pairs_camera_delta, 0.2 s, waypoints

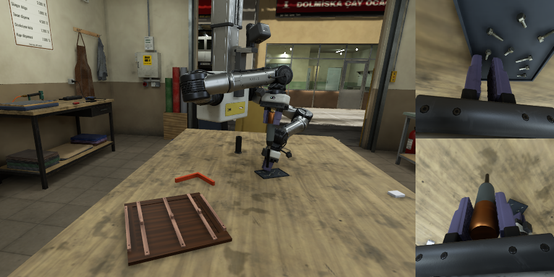R 246 -67 920, -16 98 9, -77 -18 61, 30. L 306 150 1242, -29 93 23, 5 25 -97, 13. Base. Camera 1235, 2 -97 -25

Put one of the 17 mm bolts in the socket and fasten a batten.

R: position x=+0 y=-1 z=-1 grip=-30 | L: position x=+0 y=+1 z=+0 grip=+3
